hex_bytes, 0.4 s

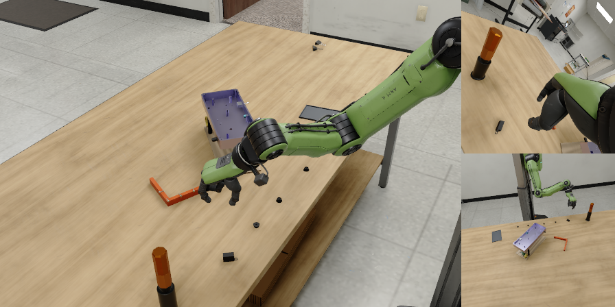R -52 737 849, -1 98 17, -99 -3 16, 26, tips 15 18 125, 15 75 125, 6 43 74, -10 40 66. Base. Camera 937, -2 58 81, 100 4 0

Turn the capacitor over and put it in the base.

859790C0480885372EBA9800800800800800800800800800800800800800800800
